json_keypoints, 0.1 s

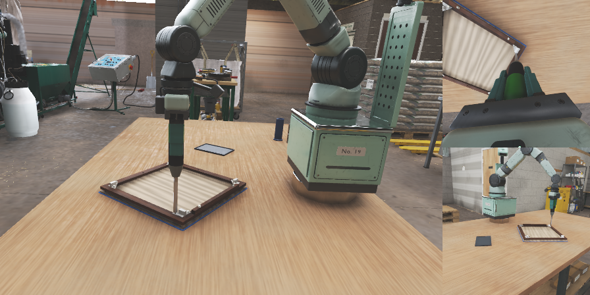R 444 214 190, 0 1 -100, -9 100 1, 35. Camera 373 879 396, -4 -96 -29, -100 3 5
{"arm": {"points": [443.6, 213.0, 309.9, 446.2, 186.4, 189.8, 441.4, 241.2, 190.1]}}

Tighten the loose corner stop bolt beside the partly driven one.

{"arm": {"points": [443.7, 215.3, 309.9, 445.8, 192.8, 189.9, 441.8, 237.7, 189.9]}}
